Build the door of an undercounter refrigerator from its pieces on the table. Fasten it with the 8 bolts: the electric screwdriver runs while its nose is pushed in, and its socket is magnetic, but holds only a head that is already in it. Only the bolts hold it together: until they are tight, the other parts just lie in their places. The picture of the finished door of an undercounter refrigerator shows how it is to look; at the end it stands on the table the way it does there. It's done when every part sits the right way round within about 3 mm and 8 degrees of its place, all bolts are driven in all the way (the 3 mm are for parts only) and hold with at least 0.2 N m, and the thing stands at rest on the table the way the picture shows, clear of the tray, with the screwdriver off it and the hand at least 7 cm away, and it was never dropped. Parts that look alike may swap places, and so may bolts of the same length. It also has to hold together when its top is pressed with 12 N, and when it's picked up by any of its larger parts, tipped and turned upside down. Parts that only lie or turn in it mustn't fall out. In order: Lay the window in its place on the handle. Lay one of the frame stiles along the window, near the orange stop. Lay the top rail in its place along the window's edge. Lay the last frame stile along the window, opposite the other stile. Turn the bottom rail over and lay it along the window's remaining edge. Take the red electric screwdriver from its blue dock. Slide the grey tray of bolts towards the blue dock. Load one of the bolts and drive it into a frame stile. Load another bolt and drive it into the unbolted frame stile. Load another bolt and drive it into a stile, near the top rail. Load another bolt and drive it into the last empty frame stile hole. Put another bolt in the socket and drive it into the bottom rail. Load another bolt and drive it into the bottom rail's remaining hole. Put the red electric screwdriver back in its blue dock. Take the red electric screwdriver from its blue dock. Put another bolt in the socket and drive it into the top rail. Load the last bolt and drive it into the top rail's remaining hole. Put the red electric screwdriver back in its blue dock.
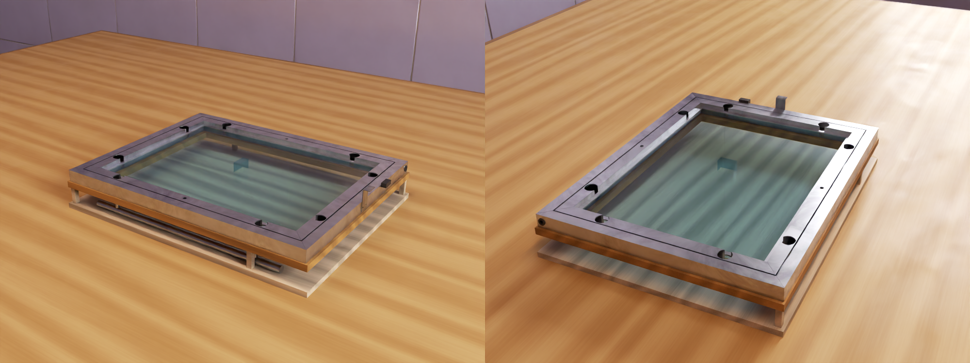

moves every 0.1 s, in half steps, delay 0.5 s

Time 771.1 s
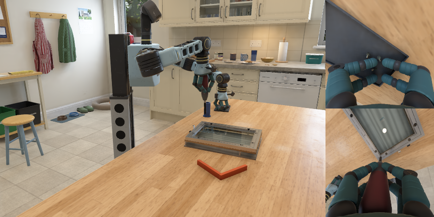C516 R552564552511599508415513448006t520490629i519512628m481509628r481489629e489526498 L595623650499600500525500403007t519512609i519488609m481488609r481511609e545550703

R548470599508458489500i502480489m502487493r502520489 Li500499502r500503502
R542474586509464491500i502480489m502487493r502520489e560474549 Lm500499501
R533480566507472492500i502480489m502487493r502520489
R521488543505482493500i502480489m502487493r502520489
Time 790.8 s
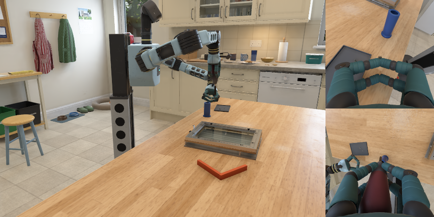C516 R573556608513596525461528412006t519489629i519512628m481509628r481489629e528507524 L580609658484561422402483508000t519505608i519496608m481495608r481505608e522554734

R497514599i503479488m503488494r503520489 L496496495469520495500
R498510581i503479488m503488494r503520489 L496498495474516497500t500492494i500511490m500512490r500488490
R498504555i503479488m503488494r503520489e507502555 L496498495486510498500
R498500532i503479488m503488494r503520489 L496498495493506499500t500492493i500512489m500513489r500487489e515500481
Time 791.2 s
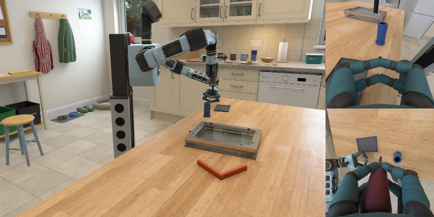C516 R574560630513596525461528412006t519489629i519512628m481510628r481489629e538505542 L580607658473542413404490525000t519505608i519496608m481495608r481505608e525559729

Ri503479488m503488494r503520489 Lm500513488r500487488
R497496504i503479488m503488494r503520489 Lt500491493i500513488m500514488r500486488
Ri503479488m503488494r503520489
Ri503479488m503488494r503520489
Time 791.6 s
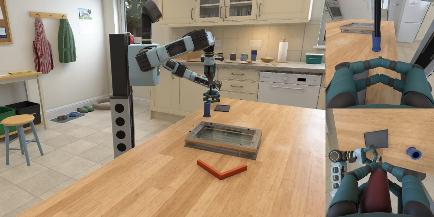C516 R574563647513596525461529413006t519489629i519512628m481510628r481489629e542506558 L580607657464526411407498537000t519504608i519496608m481495608r481505608e528564722

Ri503479488m503488494r503520489
Ri503479488m503488494r503520489
Ri503479488m503488494r503520489
Ri503479488m503488494r503520489
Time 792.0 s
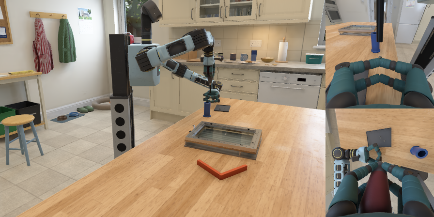C516 R574563650513596526461529413006t519489629i519512628m481510628r481489629e543506562 L579607657462525411408499539000t519504608i519496608m481495608r481505608e530564720

Ri503479488m503488494r503520489
Ri503479488m503488495r503520489
Ri503479488m503488495r503520489
Ri503479488m503488494r503520489
Ri503479488m503487494r503520489
Ri503479488m503488494r503520489
Ri503479488m503488494r503520489
Ri503479488m503488494r503520489
Ri503479488m503488494r503520489
Ri503479488m503488494r503520489
Ri503479488m503488494r503520489
Ri503479488m503488494r503520489
Ri503479488m503488494r503520489
Ri503479488m503488494r503520489
